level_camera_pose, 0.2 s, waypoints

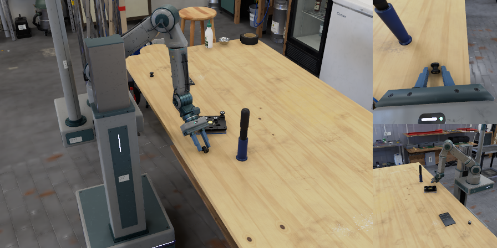R 62 986 1364, 39 70 -59, -83 0 -55, 33. Base. Camera 1006, -1 54 84, 100 1 0
R515746591539570441417500445033 B500500500

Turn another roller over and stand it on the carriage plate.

R515747591540570441417500444033
